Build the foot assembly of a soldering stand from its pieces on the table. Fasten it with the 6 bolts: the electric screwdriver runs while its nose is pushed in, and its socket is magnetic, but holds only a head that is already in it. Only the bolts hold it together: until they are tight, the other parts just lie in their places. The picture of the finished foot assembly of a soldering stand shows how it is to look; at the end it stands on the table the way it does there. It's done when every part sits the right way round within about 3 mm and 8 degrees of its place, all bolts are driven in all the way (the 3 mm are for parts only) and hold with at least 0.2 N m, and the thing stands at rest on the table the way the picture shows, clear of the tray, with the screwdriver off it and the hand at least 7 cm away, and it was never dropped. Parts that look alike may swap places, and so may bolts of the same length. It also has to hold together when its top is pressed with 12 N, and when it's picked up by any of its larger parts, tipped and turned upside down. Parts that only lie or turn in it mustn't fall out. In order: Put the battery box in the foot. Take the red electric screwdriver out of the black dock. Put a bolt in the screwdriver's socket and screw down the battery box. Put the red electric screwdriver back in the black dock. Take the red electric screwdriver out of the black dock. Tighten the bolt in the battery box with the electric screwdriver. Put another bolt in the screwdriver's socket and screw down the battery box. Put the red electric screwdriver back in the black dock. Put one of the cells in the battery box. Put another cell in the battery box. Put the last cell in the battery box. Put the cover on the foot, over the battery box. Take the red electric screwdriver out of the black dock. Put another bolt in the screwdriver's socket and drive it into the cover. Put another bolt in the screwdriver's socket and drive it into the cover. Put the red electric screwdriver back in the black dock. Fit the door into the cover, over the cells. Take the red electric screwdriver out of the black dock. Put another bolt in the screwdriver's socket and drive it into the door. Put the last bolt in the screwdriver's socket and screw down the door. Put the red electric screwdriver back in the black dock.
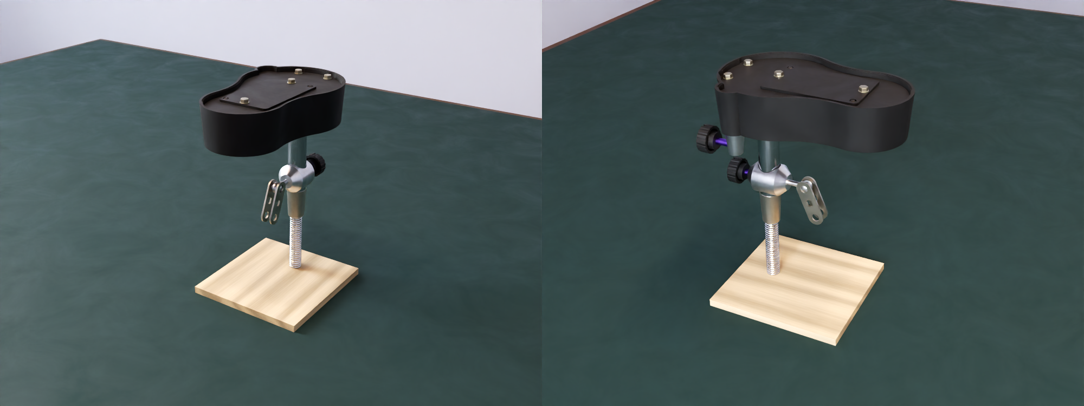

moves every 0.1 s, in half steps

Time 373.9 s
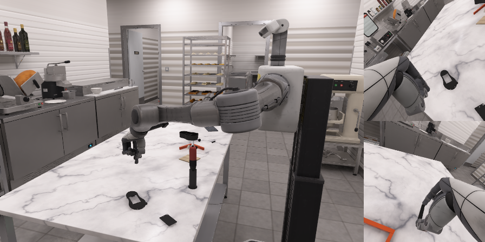C514 R524630725484598490438497578024t514521634i516576635m507548572r489545564e624605674 L458605482499600502562502421000t522453587i519449634m507453580r489457571e540539406

R487462402488494508500t500506500
R487464402488494508500t500506499
R485468401490492508500t500506499
R483472400490492508500t500506499
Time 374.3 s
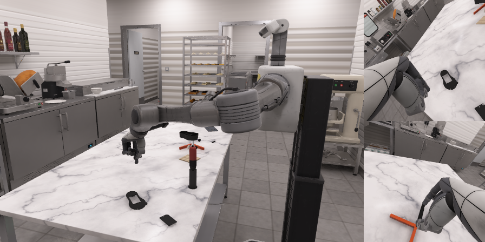C514 R521623704478596483434498576024t514521634i516576635m507548572r489545564e625610669 L458606482499600501562502421000t522453587i519449634m507453580r489457571e540540406

R484476399490492508500t500506499
R484478399490492508500t500506499
R485482397490494508500t500506499
R486486395490494508500t500506499
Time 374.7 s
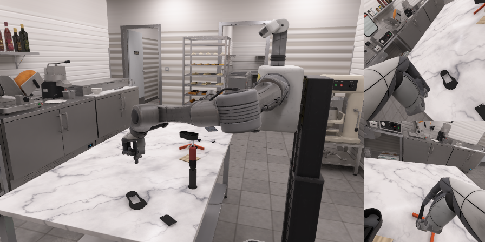C514 R517618683473593476431499573024t514521634i516576635m507548572r489545564e623615663 L458606481499600501562502421000t522453587i519449634m507453580r489457571e540540406

R486492395490492508500t500506499
R488496400490492508500t500506499
R489504407491494509500t500506499
R489512416492494507500t499506499
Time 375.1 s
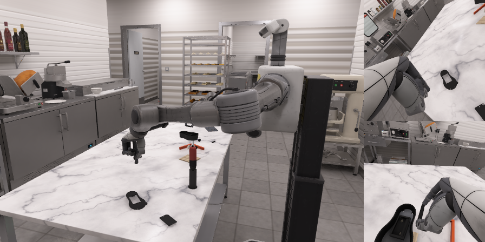C514 R514618661469590469428499569024t514522634i516576635m507548572r489545564e621621654 L458606481499600502562502421000t522453587i519449634m507453580r489457571e540540406

R489520432492494507500t499506499
R492524446493494506500t499506499
R494520464494496504500t499506499
R498514479t499506499
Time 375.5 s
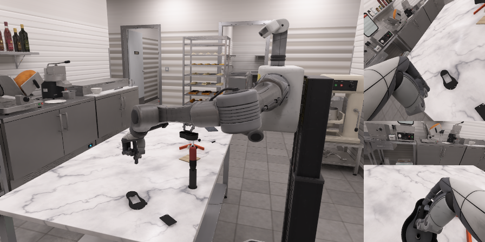C514 R511622649467587464426499567024t514522634i516576635m507548572r489545564e621625646 L458606481499600502562502421000t522453587i519449634m507453580r489457571e540540406

Rt499506499
R503502497499500502500t500503500i500497500
Rt500502500
R502498501500500500500t500502500i500497500
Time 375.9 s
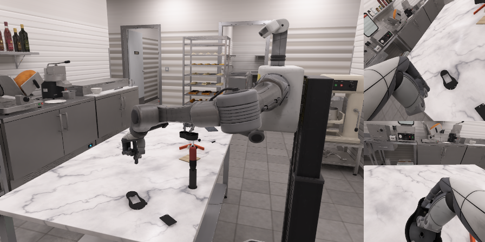C514 R511623648466587464426499567015t515528633i517570635m507548572r489545564e622626645 L458606481499600502562502421000t522453587i519449634m507453580r489457571e540540406

R501498503t500503500i500497499
Rt500503500i500497499
Rt500503500i500497500
Rt500502500i500498500
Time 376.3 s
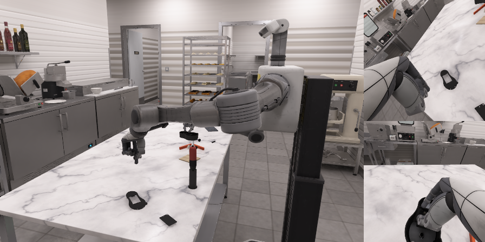C514 R511623648466587464426499567010t515531633i517566634m507548572r489545564e622626645 L458606481499600502562502421000t522453587i519449634m507453580r489457571e540540406

Rt500502500i500498500
Rt500502500i500497500
Rt500502500
Rt500503500i500497500
Rt500503500i500497500
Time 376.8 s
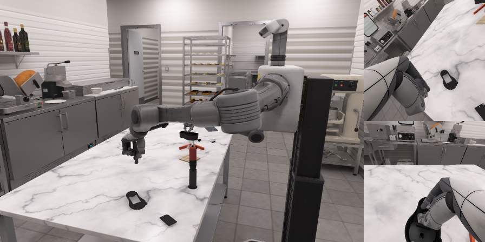C514 R511623648466587464426499567005t516535633i517563634m507548572r489545564e622626645 L458606481499600502562502421000t522453587i519449634m507453580r489457571e540540406

hold
Rt500503499i501497499
hold
Rt500502500i500498500
hold
Ri500499500
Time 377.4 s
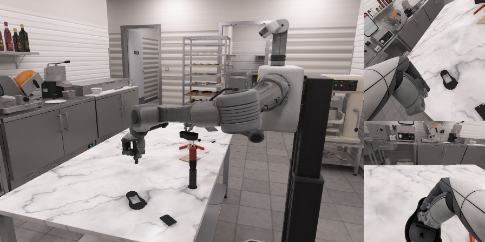C514 R511623648466587464426499567000t517538633i518559634m507548572r489545564e622626645 L458606481499600502562502421000t522453587i519449634m507453580r489457571e540540406

Rt499502500i500498500
Rt500502500
Rt500502500i500498500
Rt500502500i501498500
Rt500502500i501498500
Ri500498499
Rt500502499i500498499
Rt500502499i500498499
Ri500498500
Rt500502500
Rt500502500
Rt500502500
